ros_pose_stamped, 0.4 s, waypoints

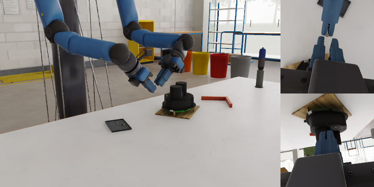R 479 83 130, -1 72 -70, -100 0 1, 2. L 477 127 150, 0 -71 -71, -100 0 0, 13. Base. Camera 1276 -635 389, -75 61 -25, 64 77 -1
right_pose: {position: {x: 0.4787, y: 0.0829, z: 0.1298}, orientation: {x: -0.651, y: 0.652, z: 0.280, w: 0.270}}
right_gripper: {position: 0.0016}
left_pose: {position: {x: 0.4771, y: 0.1270, z: 0.1498}, orientation: {x: 0.653, y: -0.654, z: 0.270, w: 0.272}}
left_gripper: {position: 0.0131}
base: {forward: 0.0000, left: 0.0000, turn_left: 0.000}

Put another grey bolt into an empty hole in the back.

right_pose: {position: {x: 0.4790, y: 0.0829, z: 0.1295}, orientation: {x: -0.651, y: 0.651, z: 0.279, w: 0.271}}
right_gripper: {position: 0.0002}
left_pose: {position: {x: 0.4782, y: 0.1201, z: 0.1470}, orientation: {x: 0.654, y: -0.652, z: 0.271, w: 0.271}}
base: {forward: -0.0001, left: 0.0000, turn_left: 0.000}
